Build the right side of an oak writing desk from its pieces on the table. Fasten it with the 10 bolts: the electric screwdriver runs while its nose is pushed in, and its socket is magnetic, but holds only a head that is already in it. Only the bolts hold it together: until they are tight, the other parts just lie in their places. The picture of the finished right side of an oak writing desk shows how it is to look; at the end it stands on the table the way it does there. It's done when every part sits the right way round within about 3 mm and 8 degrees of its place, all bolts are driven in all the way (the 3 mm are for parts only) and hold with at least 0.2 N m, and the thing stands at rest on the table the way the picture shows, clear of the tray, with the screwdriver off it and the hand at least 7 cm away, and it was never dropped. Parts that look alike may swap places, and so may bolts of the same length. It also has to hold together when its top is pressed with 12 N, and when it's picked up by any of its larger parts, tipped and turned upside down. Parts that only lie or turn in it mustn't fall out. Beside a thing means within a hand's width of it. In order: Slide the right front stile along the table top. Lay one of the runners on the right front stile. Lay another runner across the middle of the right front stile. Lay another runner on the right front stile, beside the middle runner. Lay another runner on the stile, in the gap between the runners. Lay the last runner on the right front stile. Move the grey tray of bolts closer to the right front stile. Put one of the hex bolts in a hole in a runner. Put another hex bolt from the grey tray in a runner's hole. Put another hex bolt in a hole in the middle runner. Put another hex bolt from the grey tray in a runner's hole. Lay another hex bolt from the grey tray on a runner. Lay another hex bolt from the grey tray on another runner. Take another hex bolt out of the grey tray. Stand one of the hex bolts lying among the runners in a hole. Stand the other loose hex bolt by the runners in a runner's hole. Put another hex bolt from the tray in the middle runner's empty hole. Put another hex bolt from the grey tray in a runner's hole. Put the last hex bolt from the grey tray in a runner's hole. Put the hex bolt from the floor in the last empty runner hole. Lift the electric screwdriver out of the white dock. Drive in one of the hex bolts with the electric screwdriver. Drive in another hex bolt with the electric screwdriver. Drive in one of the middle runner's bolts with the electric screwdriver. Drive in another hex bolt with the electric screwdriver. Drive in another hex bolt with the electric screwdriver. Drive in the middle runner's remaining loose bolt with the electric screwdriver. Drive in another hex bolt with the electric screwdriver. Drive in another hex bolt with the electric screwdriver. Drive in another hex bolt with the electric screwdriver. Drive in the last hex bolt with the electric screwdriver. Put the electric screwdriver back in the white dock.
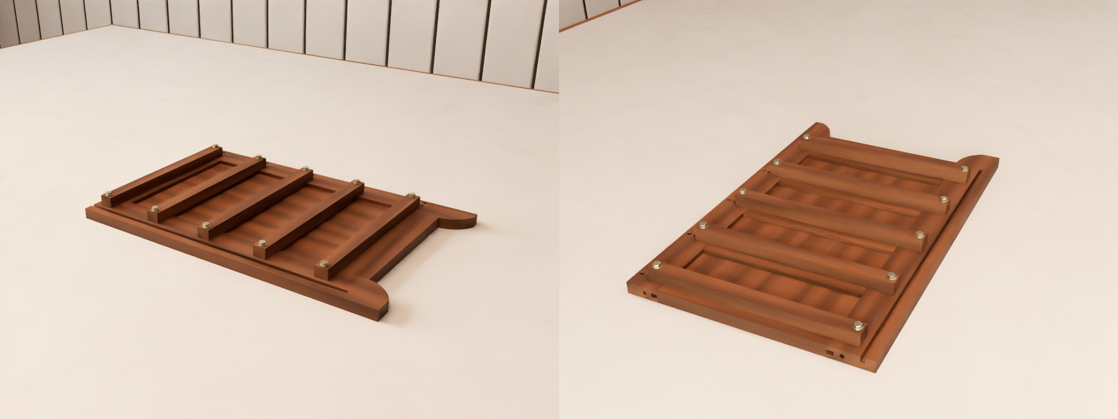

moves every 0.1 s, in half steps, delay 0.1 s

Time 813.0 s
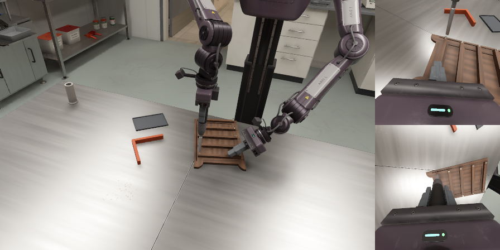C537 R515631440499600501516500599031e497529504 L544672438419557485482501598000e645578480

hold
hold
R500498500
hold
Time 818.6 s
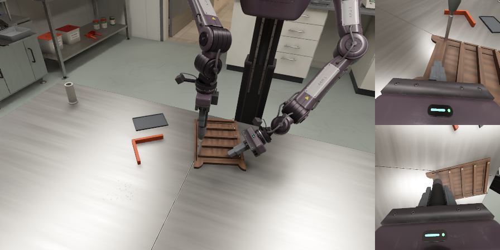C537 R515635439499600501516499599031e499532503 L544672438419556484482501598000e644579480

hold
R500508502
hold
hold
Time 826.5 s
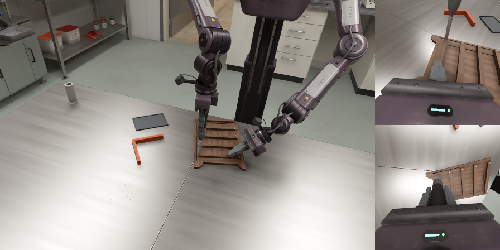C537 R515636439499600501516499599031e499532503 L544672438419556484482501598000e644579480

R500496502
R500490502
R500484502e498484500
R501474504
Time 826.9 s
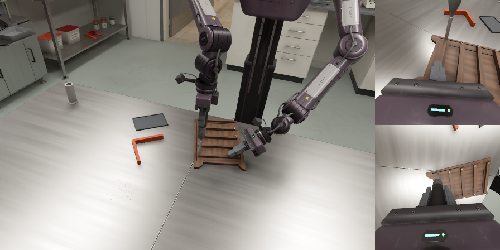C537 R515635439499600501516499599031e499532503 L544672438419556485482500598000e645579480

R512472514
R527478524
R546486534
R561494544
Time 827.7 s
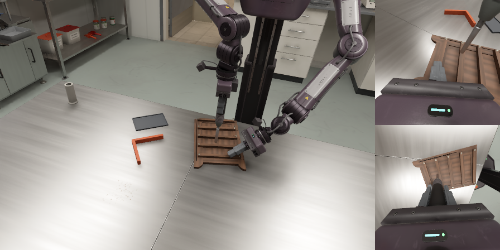C537 R534630454498600500516500599031e494528505 L544672438419556484482501598000e644578480

R570500549 Le490506503
R571502547
R563500542
R554498535e522502489
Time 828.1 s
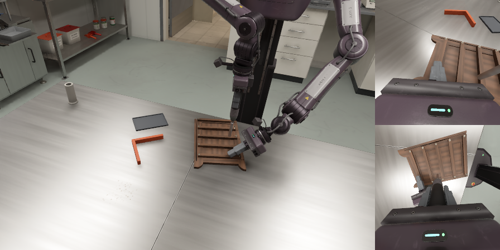C537 R549630464498600500516500599031e496529504 L544672438419556484482501598000e645579480

R534502522
R515504510
R501504504
R498502502
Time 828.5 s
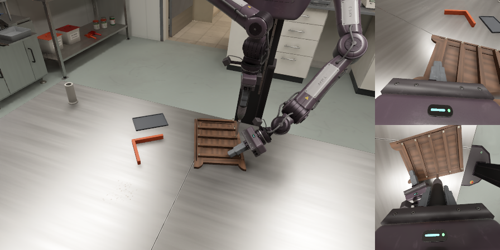C537 R555631468498600500516500599031e500530502 L544672438419556484482500598000e644578480

hold
R500500500
hold
hold
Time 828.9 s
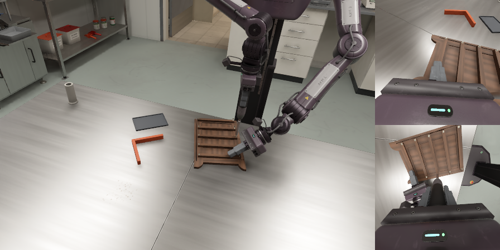C537 R555631468498600500516500599031e500531502 L544672438419556484482500598000e644578480

hold
hold
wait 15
R500500500
R500504500
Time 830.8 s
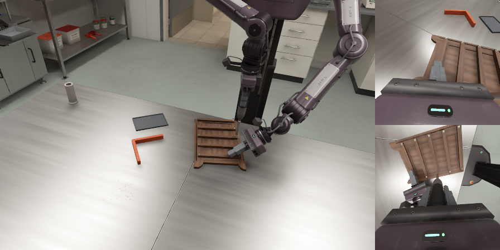C537 R555631468498600500516500599031e500531502 L544672438419556484482500598000e644578480

R500508500
R500508500
R500506502
R500510502500500498500
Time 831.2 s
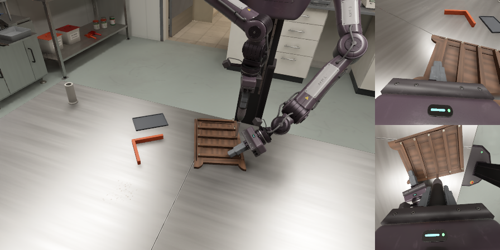C537 R556633468498600501516500599031e500531502 L544672438419556484482500598000e644578480

R498510500
R500510500
hold
hold
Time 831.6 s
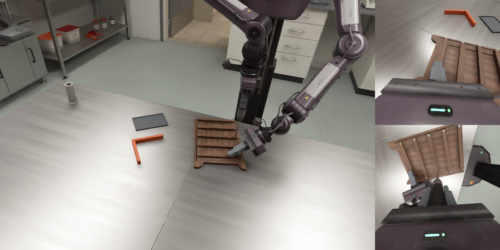C537 R556634468498600501516499599031e501532502 L544672438419556484481501598000e644578481

R500506502
hold
R500506504
hold
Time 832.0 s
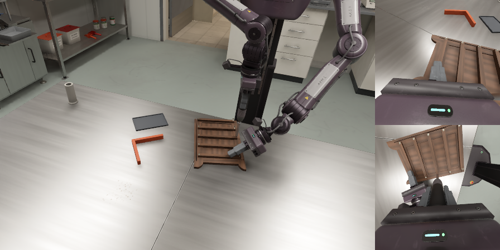C537 R556634468498600501516499599031e501532502 L544672438419556484481501598000e644578481

R498506502
hold
R498508500
R500508500
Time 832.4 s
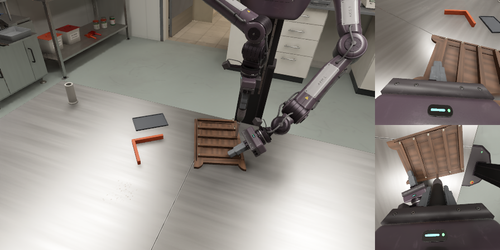C537 R556634468499600501516500599031e500532502 L544672438419556484481501598000e644578481

R502506500
R502506502
hold
hold
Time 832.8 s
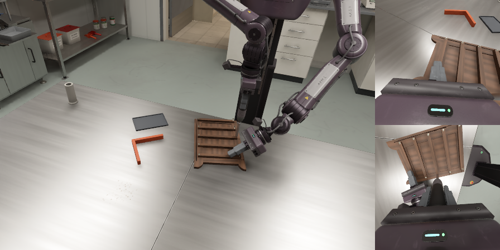C537 R556634468498600501516499599031e501533502 L544672438419556484481501598000e644578481

R498506502
hold
hold
R500506500
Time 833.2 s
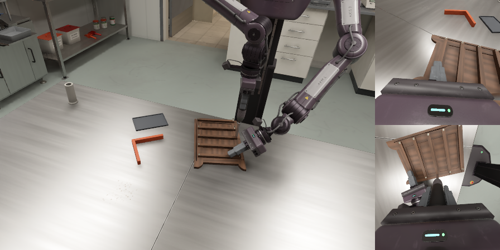C537 R556634468499600501516499599031e501533502 L544672438419556484482501598000e644578481

R500508502
hold
hold
hold
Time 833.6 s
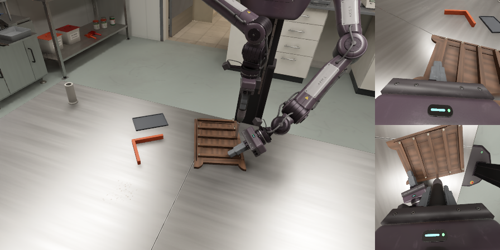C537 R556635468498600501516499599031e501533502 L544672438419556484482501598000e644578481

hold
R500508502
hold
hold
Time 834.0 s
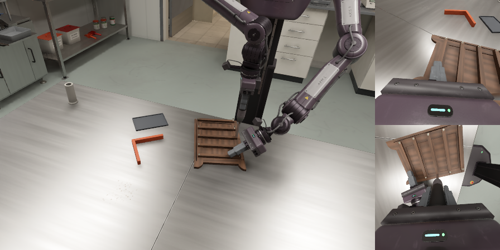C537 R556635468499600501516499599031e501533502 L544672438419556484481501598000e644578481

hold
hold
R500508502
hold
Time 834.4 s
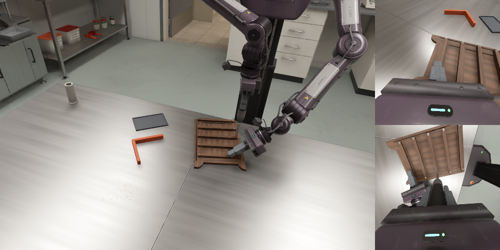C537 R556635468498600501516499599031e501533502 L544672438419556484481501598000e644578481

hold
hold
hold
R500508502
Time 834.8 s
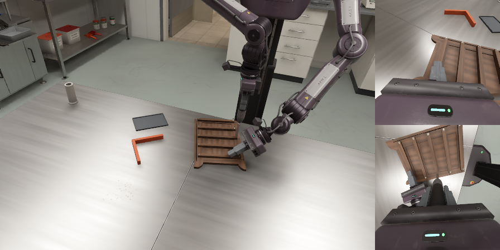C537 R556635468498600501516499599031e501533502 L544672438419556484481501598000e644578481

hold
hold
hold
hold
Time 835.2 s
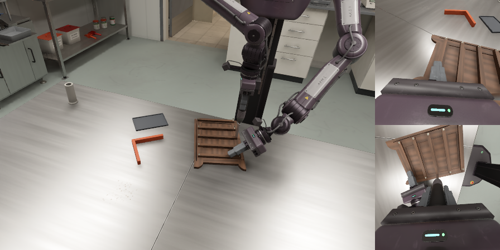C537 R556635468498600501516500599031e501533502 L544672438419556484481501598000e644578481

hold
R498508502
hold
R500508502
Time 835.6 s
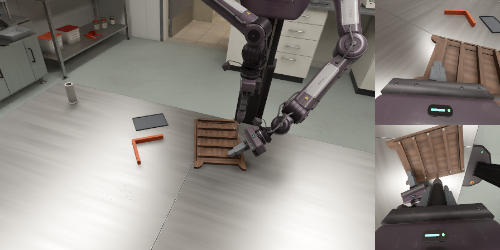C537 R556635468499600501516499599031e501533502 L544672438419556484481501598000e644578481

R500508502
hold
hold
hold
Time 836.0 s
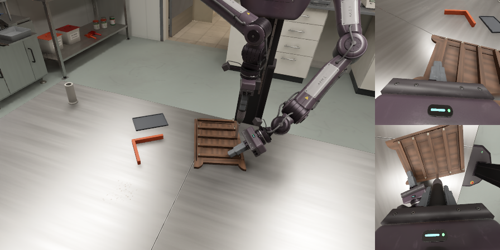C537 R556636468499600501516499599031e501533502 L544672438419556484481501598000e644578481

R498508500
R500508500
hold
hold
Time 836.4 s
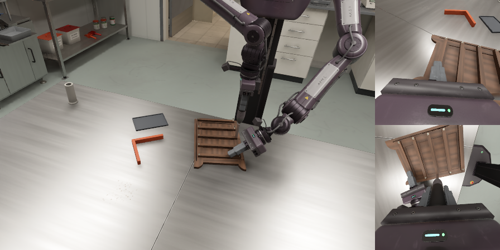C537 R556636468499600501516499599031e501533502 L544672438419556484481501598000e644578481

hold
hold
R500508500
hold
R500510502
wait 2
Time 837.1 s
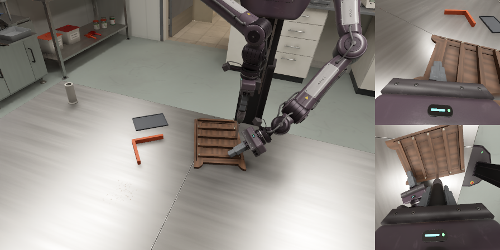C537 R556636468498600501516499599031e501534502 L544672438419556484481501598000e644578481

hold
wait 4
R500506502
R500502502
R500494502
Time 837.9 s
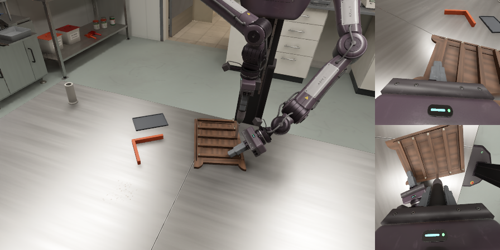C537 R556636468498600501516500599031e501534502 L544672438419556484481501598000e644578481

R498490502
R498486502
R500478500
R500480500 L511524509
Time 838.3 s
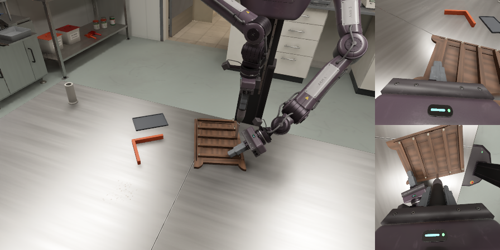C537 R556634468499600501516499599031e500533502 L544672438419556485482500598000e644578480

R500484500 L509520509
R500486500 L507512507
R500490502 L503502508
R499494508 L501490512
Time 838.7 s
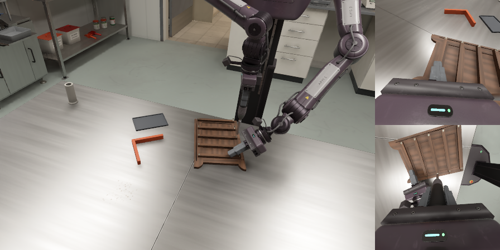C537 R556631468499600501516499599031e499531502 L544672438419557485481500598000e645578480

R498494520 L499482522
R499494544e485494506 L501480542
R502496565 L504490563e530504506
R504498563 L504500565
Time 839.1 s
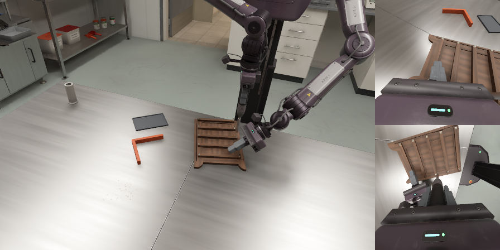C537 R555630472499600501516500599031e497530504 L544670443421559485481500598000e651577479

R504498549 L502506551
R500506530 L502518531
R499504508 L501516510
R500504502 L502518502
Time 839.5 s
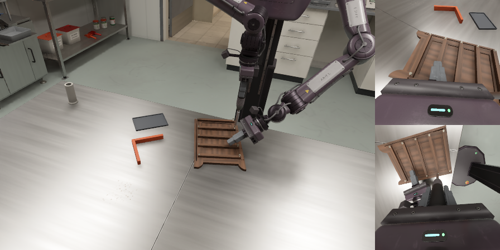C537 R556630483499600500516500599031e494530505 L545671454421559485481500598000e654578482

R502504502 L504518502
L509520505
R500502502 L511524507
hold
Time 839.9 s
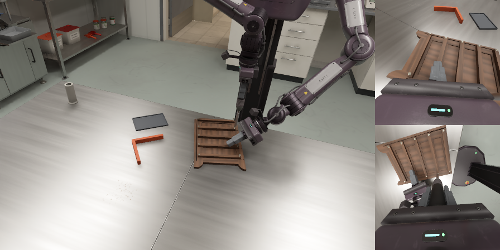C537 R556631483499600501516500599031e495530505 L545672453419557485481500598000e652579482

hold
hold
hold
hold
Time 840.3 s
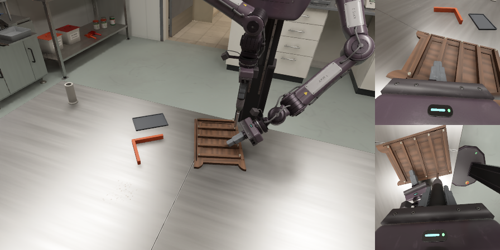C537 R556632483499600501516499599031e495531505 L545672454419556485482500598000e652580483

hold
hold
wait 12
R498500502
R498502504
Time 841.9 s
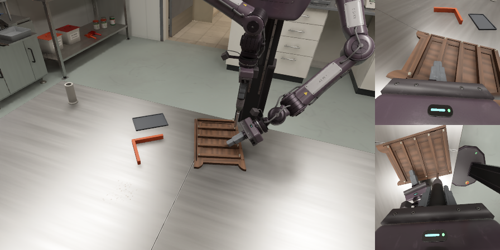C537 R556632483499600501516499599031e495531505 L545672454419556485481500598000e652580483

R498504504
R500506502
R500508502
R500508500
